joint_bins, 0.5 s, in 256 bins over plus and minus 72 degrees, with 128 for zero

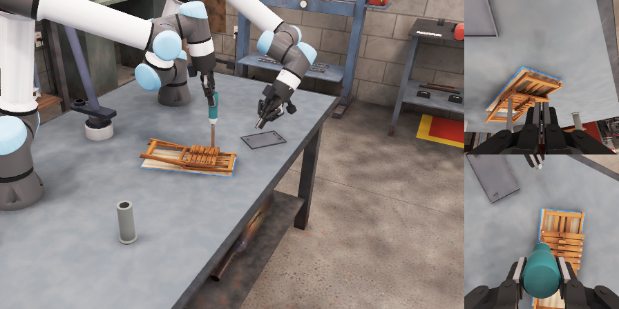R joints 40 12 98 123 92 14, 448 63 228, 18 10 -98, 43 -90 -1, 34. L joints 0 24 97 100 56 47, 593 150 135, -29 -56 -77, 82 -56 10, 2. Camera 1077 -1069 772, -38 78 -51, 89 45 3

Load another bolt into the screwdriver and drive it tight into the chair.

128 128 128 129 128 128 0 128 134 127 127 125 136 0
